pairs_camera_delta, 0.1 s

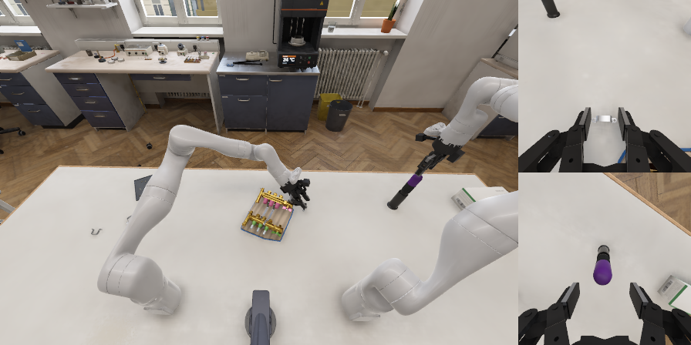R 656 -16 781, 0 68 73, 88 -35 33, 71. L 212 133 929, 64 70 31, -43 66 -61, 40. Camera 826, 0 -68 -73

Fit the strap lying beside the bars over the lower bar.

L: position x=+0 y=+6 z=+7 rotation rx=+0.1 ry=+0.2 rz=+0.2
